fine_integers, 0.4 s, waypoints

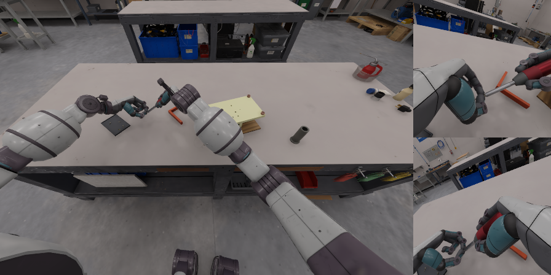R 733 317 139, 1 79 -62, 99 -10 -11, 23, tips 21 36 153, 34 79 155, 9 80 154. L 722 416 59, 5 -73 -69, -99 -12 4, 0, tips 25 -50 133, 28 -65 135, 9 -55 79. Base. Head 8 54. Camera 216 10 599, 58 8 -81, 14 -99 0
73271,31700,13887,-17858,-15361,-7560,2322,2070,3565,15300,3388,7888,15503,896,7966,15432,72219,41550,5873,18550,-16200,7568,0,2450,-4979,13343,2827,-6489,13540,888,-5547,7857,0,0,0,1402,9424

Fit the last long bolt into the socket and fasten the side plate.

73161,31922,13774,-17855,-15364,-7565,851,2606,6218,14420,3088,6186,15003,911,6954,15032,72308,40807,6427,18545,-16219,7573,0,2535,-5516,12992,2881,-6006,13301,886,-5549,7846,4,-5,0,1375,9424
